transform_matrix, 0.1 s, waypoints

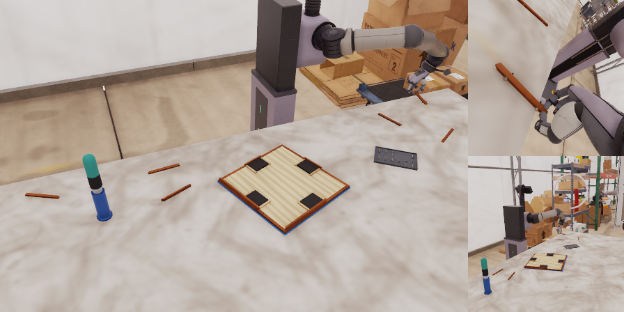R 494 -243 -1, 18 -5 -98, -94 29 -18, 0, tips 14 31 90, 16 49 91, 5 38 53, -8 36 47. Base. Camera -863 -1484 914, 28 74 -61, 93 -36 0
matrix: -0.296 -0.939 0.176 0.494 -0.955 0.292 -0.053 -0.243 -0.002 -0.184 -0.983 -0.001; gripper: 0.000; thumb: 0.014 0.031 0.090; index: 0.016 0.049 0.091; middle: 0.005 0.038 0.053; ring: -0.008 0.036 0.047
base: 0.000 0.000 0.000

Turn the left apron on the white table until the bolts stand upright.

matrix: -0.313 -0.880 0.357 0.496 -0.950 0.290 -0.117 -0.243 0.000 -0.375 -0.927 0.002; thumb: 0.015 0.039 0.086; index: 0.017 0.041 0.087
